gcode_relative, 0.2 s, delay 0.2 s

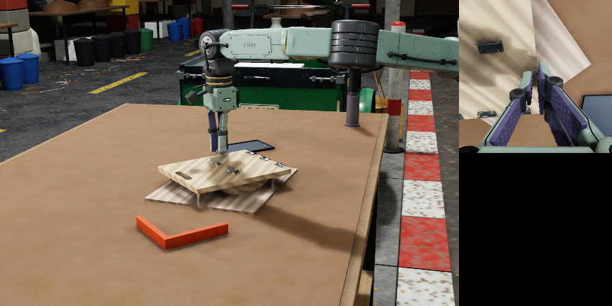R 824 77 67, 0 0 -100, 66 -75 0, 6. Base. Camera 386 1511 483, 27 -92 -28, -96 -27 -2

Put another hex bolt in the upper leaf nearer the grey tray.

G91 G1 X0.6 Y0.7 Z-1.8 A0.0 B0.0 C-4.5 S5.5
